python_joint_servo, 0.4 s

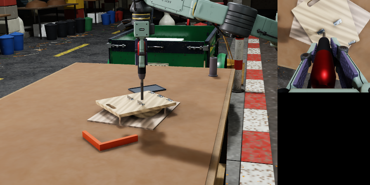R joints -62 104 79 82 78 102 -41, 756 188 201, 0 1 -100, 31 -95 -1, 29. Torso joints 610. Base. Camera 386 1511 483, 27 -92 -28, -96 -27 -2
arm.servo_j([-1.083, 1.819, 1.384, 1.437, 1.354, 1.783, -0.711])
arm.gripper.move(0.029)
torso.move(0.610)
base.move(0.000, 0.000, 0.000)

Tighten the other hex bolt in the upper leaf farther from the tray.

arm.servo_j([-1.112, 1.828, 1.366, 1.476, 1.338, 1.792, -0.726])
arm.gripper.move(0.015)
